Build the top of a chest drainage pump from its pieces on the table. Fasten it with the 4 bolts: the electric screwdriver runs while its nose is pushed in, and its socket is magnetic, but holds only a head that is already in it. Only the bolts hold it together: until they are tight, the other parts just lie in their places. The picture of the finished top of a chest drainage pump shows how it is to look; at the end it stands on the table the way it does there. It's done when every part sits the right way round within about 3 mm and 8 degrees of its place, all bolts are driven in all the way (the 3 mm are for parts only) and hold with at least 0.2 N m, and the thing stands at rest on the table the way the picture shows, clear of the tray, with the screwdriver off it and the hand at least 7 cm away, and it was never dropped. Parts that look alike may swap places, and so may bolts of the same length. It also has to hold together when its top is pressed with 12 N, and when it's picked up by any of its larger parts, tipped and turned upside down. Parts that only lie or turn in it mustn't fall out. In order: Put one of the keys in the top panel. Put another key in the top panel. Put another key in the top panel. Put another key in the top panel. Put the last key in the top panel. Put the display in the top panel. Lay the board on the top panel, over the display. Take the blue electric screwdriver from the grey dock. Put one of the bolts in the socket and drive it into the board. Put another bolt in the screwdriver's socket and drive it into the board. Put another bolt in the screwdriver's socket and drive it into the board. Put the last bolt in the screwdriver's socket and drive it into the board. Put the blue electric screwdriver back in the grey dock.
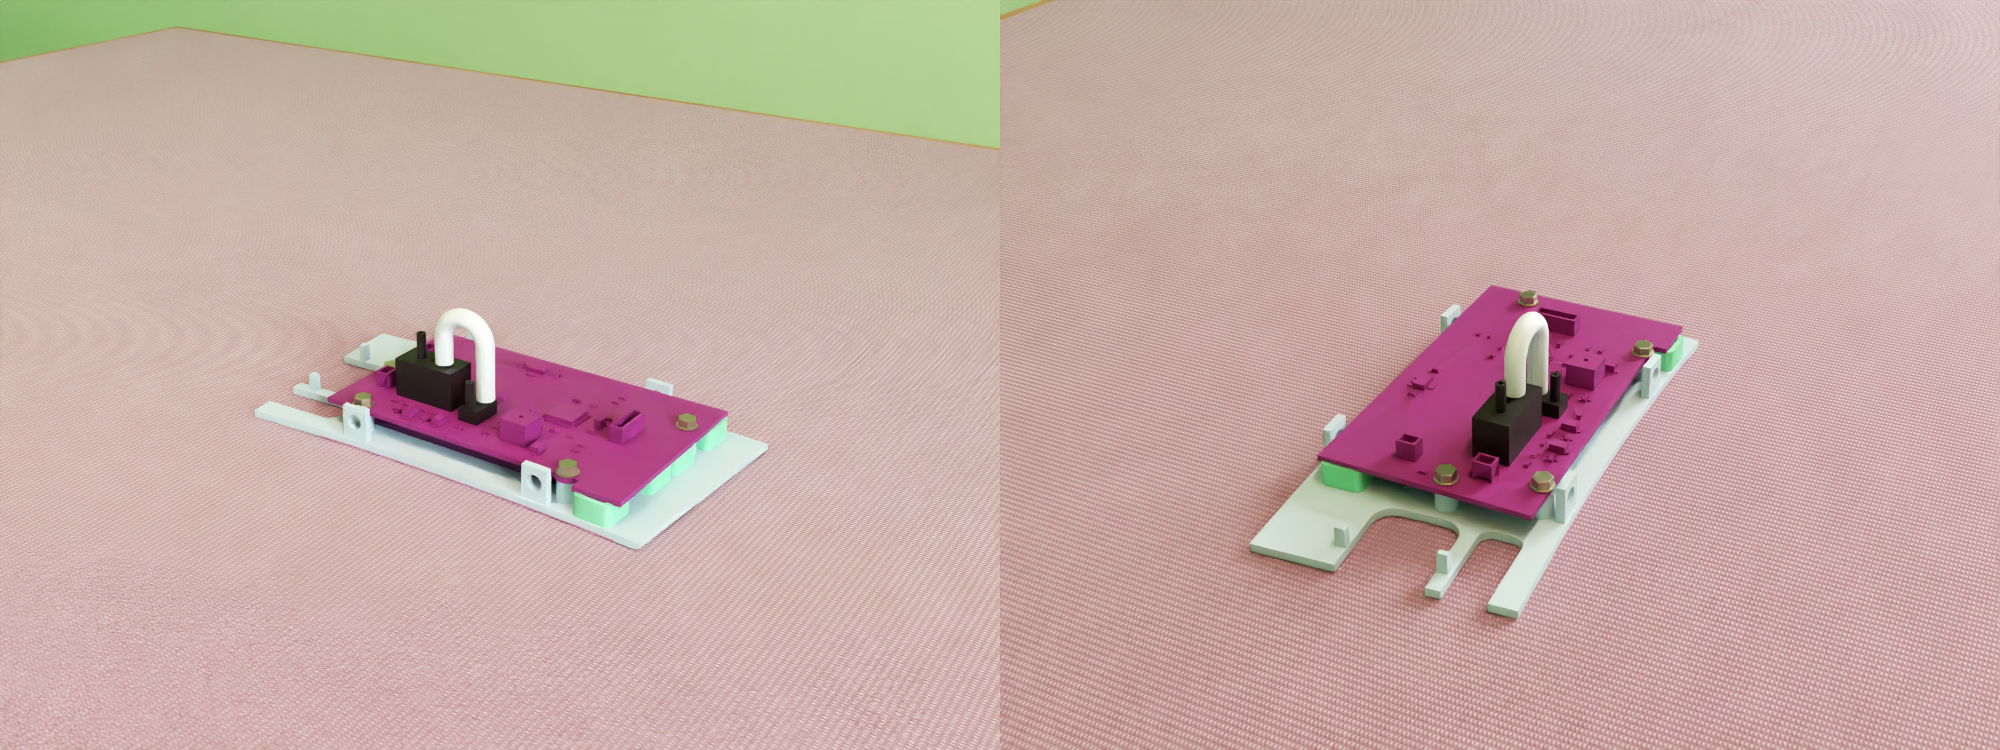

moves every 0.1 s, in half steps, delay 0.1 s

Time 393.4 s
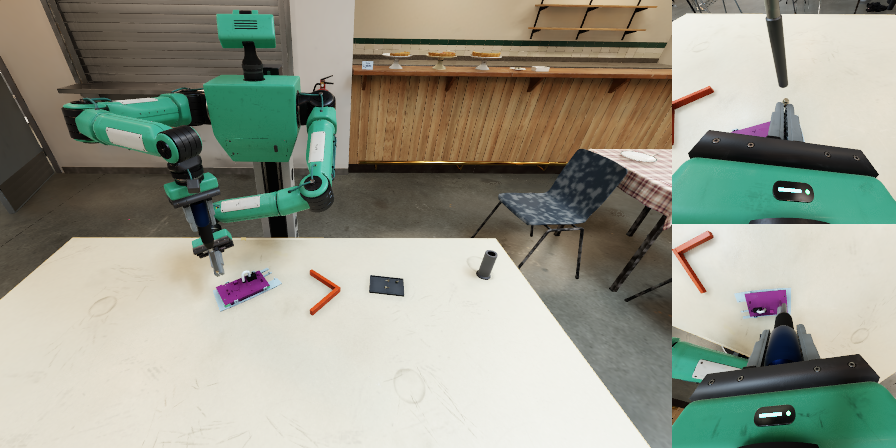C534 R416615415503600498423501436037e334561464 L416661417536546419407526474002e487616467

L504496496
hold
hold
hold
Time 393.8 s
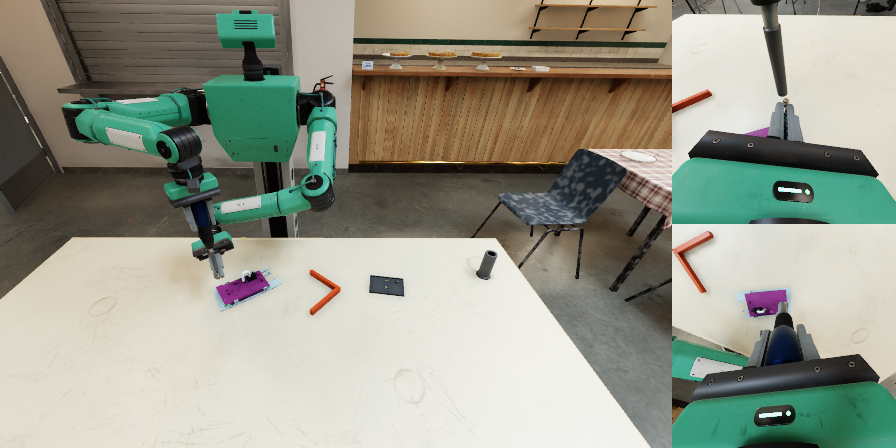C534 R416615415503600498423501436037e334561464 L417661415536546419407526474002e488615466

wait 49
L502496502
L502492504e499490494
L502486504
L500482504500500498500
L500482502
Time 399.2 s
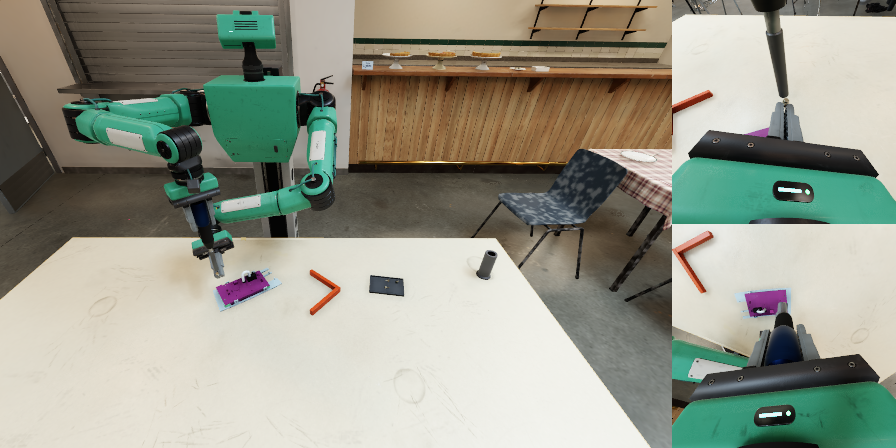C534 R416615415503600498423501436037e334562464 L417660416536546419407526474002e488614465

L500486504
L502492504
L502492502
L502492502
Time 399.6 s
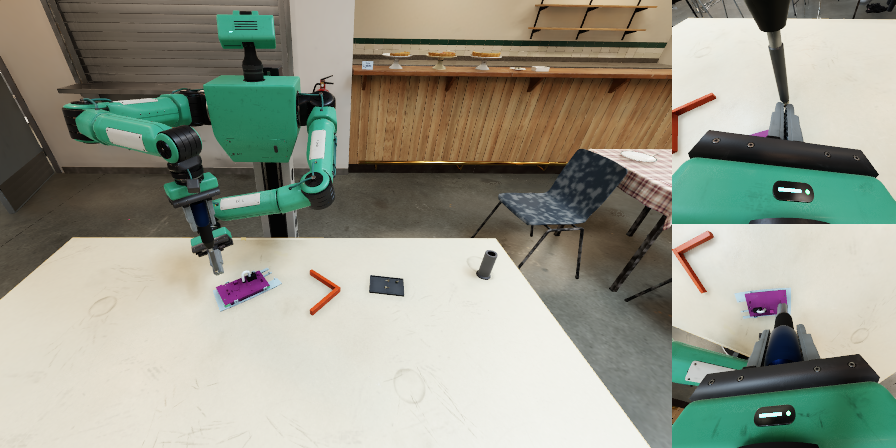C534 R416615415503600498423501436037e334562464 L417657416536546419407527474002e488613465

L500492502
L500494502498500500500
L500494502
hold
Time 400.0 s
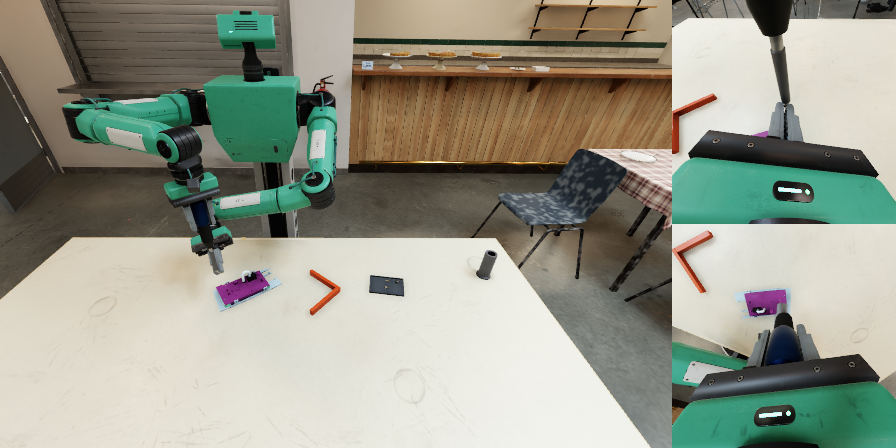C534 R416615415503600498423500436037e334561464 L417657416536546419407527474002e488612465

hold
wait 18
L502496504
hold
L505494506
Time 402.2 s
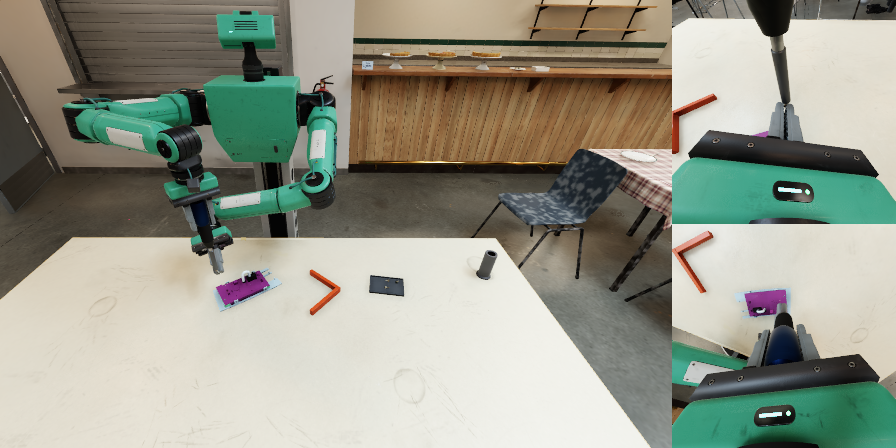C534 R416615415503600498423501436037e334561464 L418657416536545419407527474002e488612465

L503494506496500504500
L502494504495500509500
L498494504494500517500
L496496502493500523500
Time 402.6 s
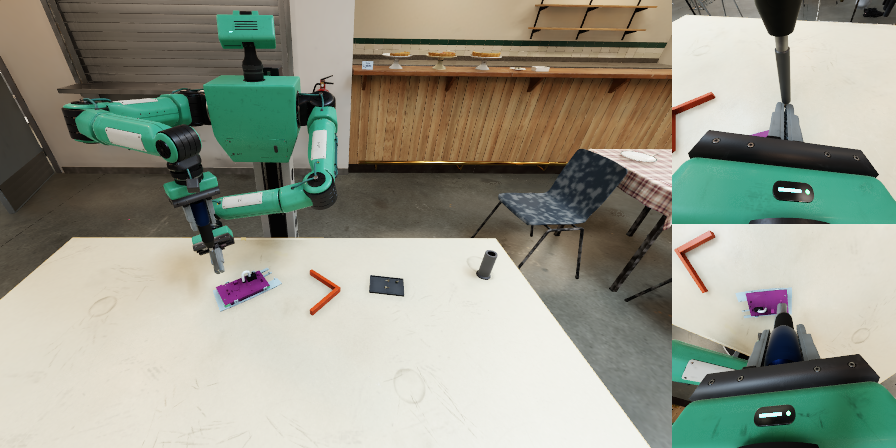C534 R416615415504600498423502436037e334562464 L418656416534546418406522474002e490613465

R500498500498490502500 L496496502491500525500
R500498500498474502500 L496496502493500525500
R500498498498450502500 L498496502494500519500
R500498498496428500500 L500496502497500510500
